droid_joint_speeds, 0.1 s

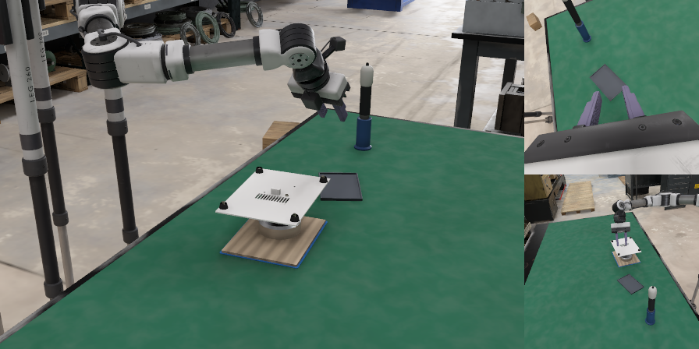R joints 53 82 -82 81 -64 75 -60, 834 8 224, 7 65 -76, 99 -11 0, 38. Torso joints 678. Base. Camera 1331 -1240 670, -43 81 -40, 88 47 -1

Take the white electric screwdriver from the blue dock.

[-0.25, 0.45, -0.10, 0.44, -0.25, -0.19, 1.02, 0.63, 0.000, 0.000, 0.000, 0.00]
